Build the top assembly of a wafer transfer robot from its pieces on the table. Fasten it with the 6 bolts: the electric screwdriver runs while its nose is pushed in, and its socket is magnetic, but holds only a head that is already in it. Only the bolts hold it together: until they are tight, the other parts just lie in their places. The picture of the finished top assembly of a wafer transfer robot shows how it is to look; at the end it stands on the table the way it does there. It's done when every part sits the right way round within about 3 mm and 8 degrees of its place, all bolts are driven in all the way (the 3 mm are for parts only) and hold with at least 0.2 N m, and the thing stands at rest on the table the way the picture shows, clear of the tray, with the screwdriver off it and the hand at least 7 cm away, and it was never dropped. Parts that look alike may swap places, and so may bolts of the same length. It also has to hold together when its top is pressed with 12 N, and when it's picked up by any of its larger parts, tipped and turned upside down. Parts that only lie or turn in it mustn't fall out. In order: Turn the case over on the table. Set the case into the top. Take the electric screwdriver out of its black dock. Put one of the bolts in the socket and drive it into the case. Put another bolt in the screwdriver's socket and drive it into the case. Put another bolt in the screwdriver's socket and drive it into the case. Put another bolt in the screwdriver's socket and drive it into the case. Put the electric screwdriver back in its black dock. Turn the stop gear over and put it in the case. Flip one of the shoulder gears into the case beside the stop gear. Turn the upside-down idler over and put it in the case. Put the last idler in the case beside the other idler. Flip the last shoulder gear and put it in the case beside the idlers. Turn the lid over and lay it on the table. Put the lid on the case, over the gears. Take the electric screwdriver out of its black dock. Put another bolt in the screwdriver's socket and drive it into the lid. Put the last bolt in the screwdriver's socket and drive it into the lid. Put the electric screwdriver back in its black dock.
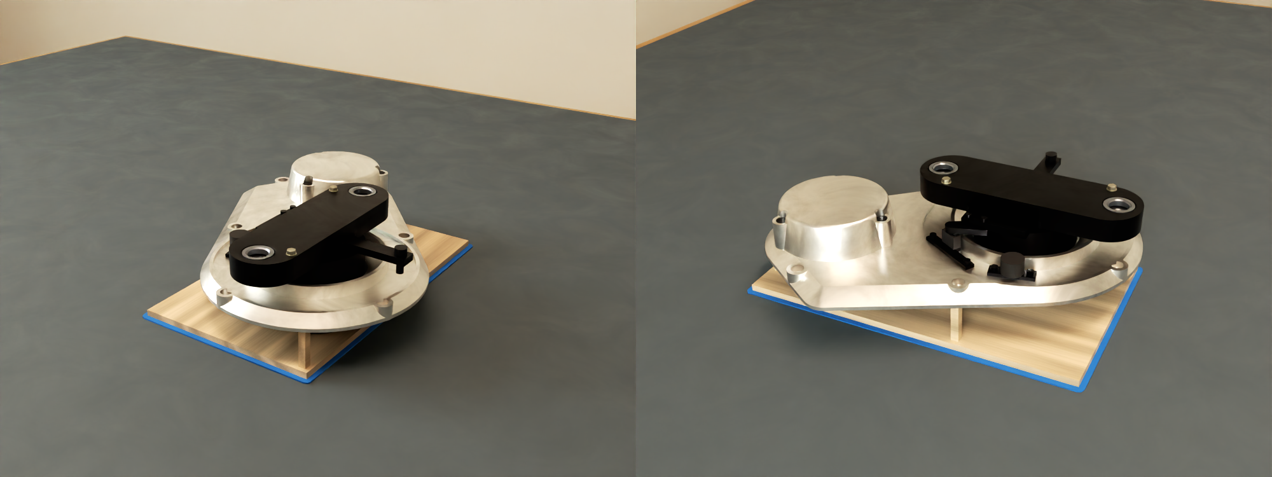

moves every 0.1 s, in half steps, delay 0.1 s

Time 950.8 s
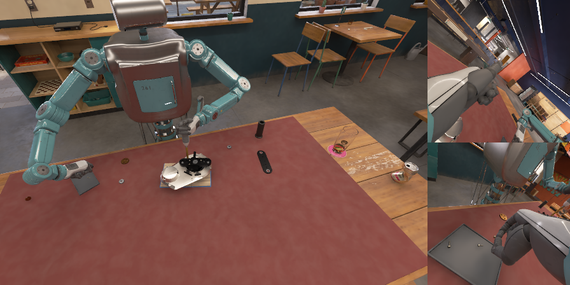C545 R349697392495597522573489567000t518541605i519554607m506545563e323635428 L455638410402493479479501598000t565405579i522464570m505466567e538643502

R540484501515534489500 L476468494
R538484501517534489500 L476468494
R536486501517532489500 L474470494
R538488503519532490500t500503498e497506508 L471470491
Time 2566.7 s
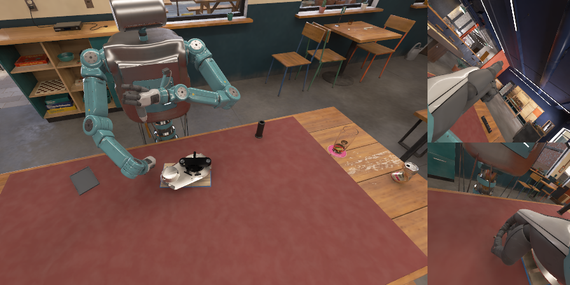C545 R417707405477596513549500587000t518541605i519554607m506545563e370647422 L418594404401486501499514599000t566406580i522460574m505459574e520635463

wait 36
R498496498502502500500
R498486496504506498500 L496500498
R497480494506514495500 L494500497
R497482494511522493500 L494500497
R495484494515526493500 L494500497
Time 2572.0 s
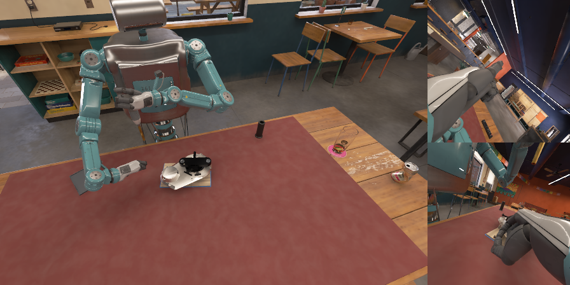C545 R414694399522580555588460524000t518541605i519554607m506545563e355651426 L412594399401485497494514599000t566405580i522460574m505459574e511639460

R493488489525528492500 L485500487500494498500
R493488489525530492500 L485500487500494500500
R491488489525530492500 L485500489
R491488489525528492500 L483500489500496500500
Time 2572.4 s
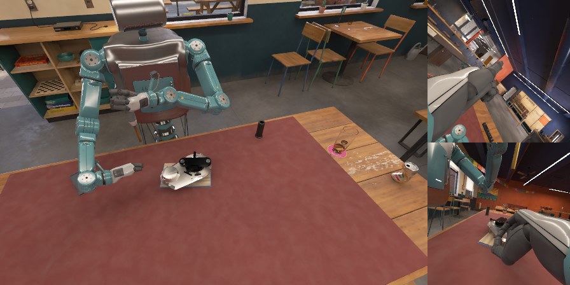C545 R413691396538568563588453496000t518541605i519554607m506545563e352654429 L409595396401485493490514598000t566405580i522461574m505459574e506641459

R493490489527526492500 L483500489498494500500
R493490489527526492500 L483500489500494500500
R491490491527526492500 L483498489500494498500
R491490491527526492500 L483498489500494498500
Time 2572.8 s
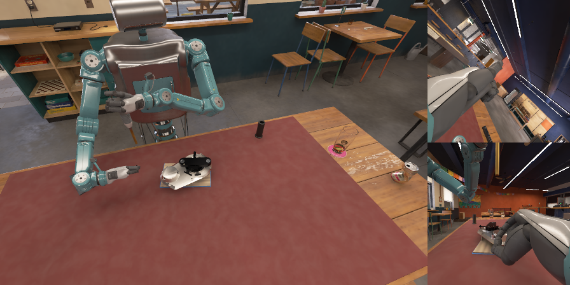C545 R412688394554553565583452470000t518541605i519554607m506545563e349657433 L405595393402484489487515598000t566405580i522461574m505459574e500644458

R491490491529526492500 L485498489
R491490489529526490500 L487500489500496500500
R493490489527526490500e481514531 L489500491500494500500
R495488492527524490500 L489500491
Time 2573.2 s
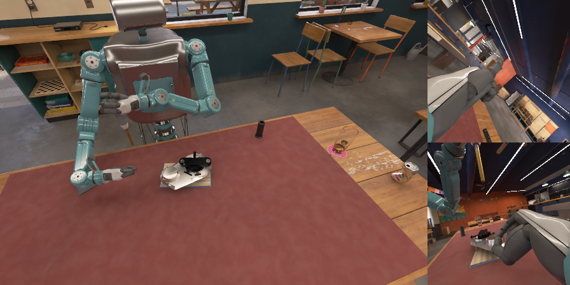C545 R410685392569536562572456446000t518541605i519554607m506545563e346661439 L402595391402484486484515598000t566405580i522461574m505459574e495645457

R495488494527524490500 L487500491500496500500
R497490492529524488500 L489500493
R497490492529524488500 L489500493500496498500
R497490492527524486500 L491500493
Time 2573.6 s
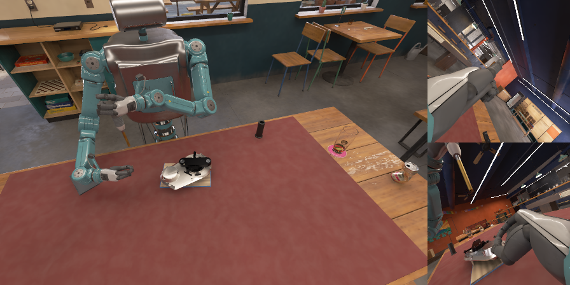C545 R410682390582519555558465426000t518541605i519554607m506545563e343664446 L399595389403483483481514597000t566405580i522461574m505459574e490646457

R499488492527524486500 L490500495500498500500
R501488494529524486500 L492498495500498500500e492498497
R502488496529524486500 L495498494e497494494
R504490496527522486500 L494500496500498498500e499492494
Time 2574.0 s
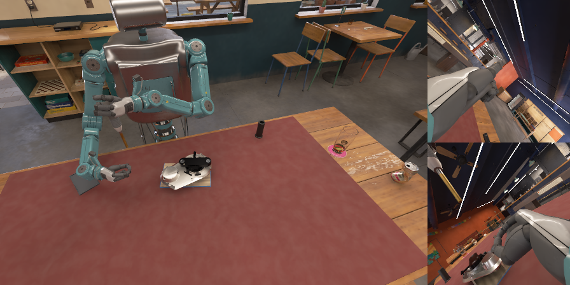C545 R410678387591501542541478411000t518541605i519554607m506545563e342667455 L398595387403483481479514597000t566405580i522461574m505459574e487646456

R506492499525520488500 L494500496e501494494
R506494501521518490500 L494498497500498500500e501492494
R506498501515514491500 L494500497500498500500e503492494
R504498500508508495500 L496500498
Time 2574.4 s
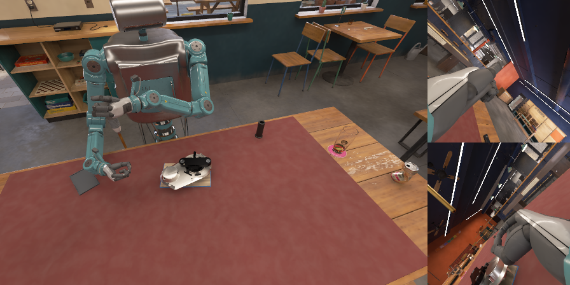C545 R411676386595486526526492404000t518541605i519554607m506545563e342670464 L396595386403483480478514596000t566405580i522461574m505459574e487645455

hold
hold
hold
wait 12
Rt500505498
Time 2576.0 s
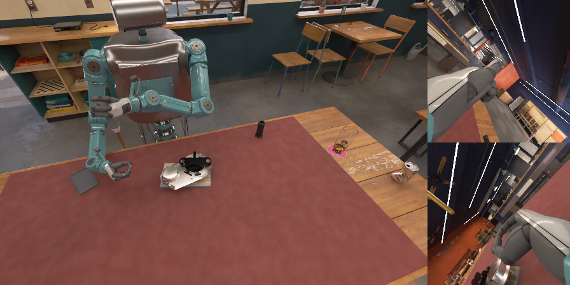C545 R412676386596483523522495403000t518541605i519554607m506545563e343671466 L396595386404483480477515596000t566405580i522461574m505459574e487645455

hold
hold
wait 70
L500502500
R502500500500502500500 L498516496500498498500e502504502
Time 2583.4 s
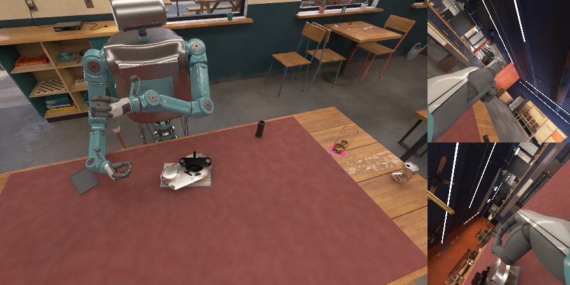C545 R412676386596483523522495403000t518541606i519554607m506545563e343671466 L396595386404483480477515596000t566405580i522461574m505459574e487645455

R502500502500506500500 L499534492500494498500e501510508
R500500502500508500500 L499554490498492498500e499520516
R500500500500506500500 L497566490498492500500e494528524
R500500500500506500500 L497568490498492500500e490528525
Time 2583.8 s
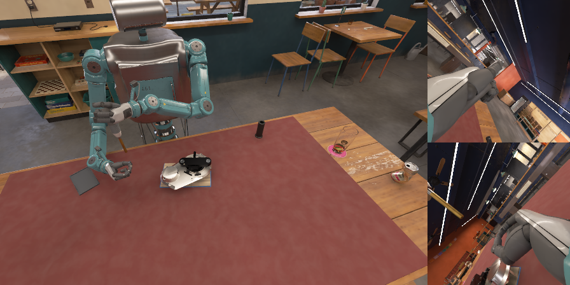C545 R412676386597483519519495402000t518541606i519554607m506545563e344671468 L396602384404484477474515595000t566405580i522461574m505459574e487647457

R500498500500506500500 L495560490500494498500e488524521
R500500502500506500500 L497548494500494498500e491518515
R500500500500506500500 L498534496e493512509
L498518498e498504504
